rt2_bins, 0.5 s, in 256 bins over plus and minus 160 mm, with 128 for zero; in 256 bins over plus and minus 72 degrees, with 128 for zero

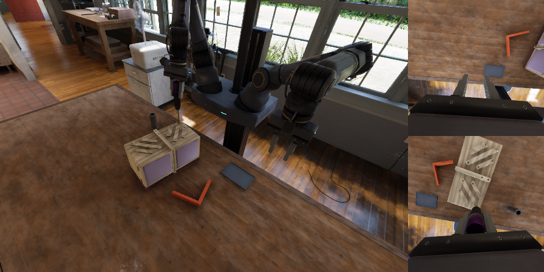R 409 -53 331, 18 5 -98, 25 -97 0, 30. L 452 440 343, 0 0 -100, 0 -100 0, 36. Base. Camera 899 502 725, -59 -47 -65, -65 76 5

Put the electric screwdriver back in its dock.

0 125 94 146 128 128 128 210 128 128 128 128 128 128 172 128 128 128
